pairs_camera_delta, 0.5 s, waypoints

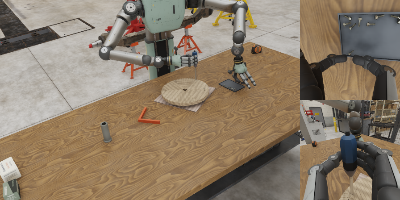R 287 -270 1909, 99 -10 -4, 1 52 -86, 25, tips 0 -23 145, 23 20 147, 0 19 146, -23 19 146. L 599 -109 1948, 22 88 43, -45 -30 84, 10, tips 0 14 129, 23 -102 129, 0 -13 131, -23 -102 129. Base. Camera 1801, -11 -84 -53

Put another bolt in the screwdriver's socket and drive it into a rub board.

R: position x=+2 y=+2 z=+1 grip=-15 thumb thumb_x=+0 thumb_y=+31 thumb_z=-14 index index_x=+0 index_y=-16 index_z=-5 middle middle_x=+0 middle_y=-18 middle_z=-7 ring ring_x=+0 ring_y=-18 ring_z=-7 | L: position x=+0 y=+0 z=+0 grip=+1 thumb thumb_x=+0 thumb_y=+0 thumb_z=+0 index index_x=+0 index_y=+0 index_z=+0 middle middle_x=+0 middle_y=+0 middle_z=+0 ring ring_x=+0 ring_y=+0 ring_z=+0 | base forward=+0 left=+0 turn_left=+0.0
